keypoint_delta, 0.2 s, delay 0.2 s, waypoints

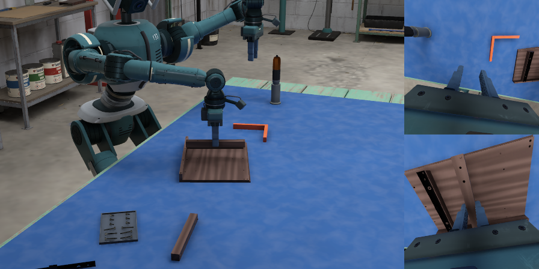R 34 675 1649, 0 100 0, -4 0 -100, 18. L 186 490 2048, 0 100 0, -38 0 -92, 38. Base. Camera 747, -1 37 93, 100 1 0

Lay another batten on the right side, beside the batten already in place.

R500535500500500483501500519 L500500500500500499499500499 B500500500
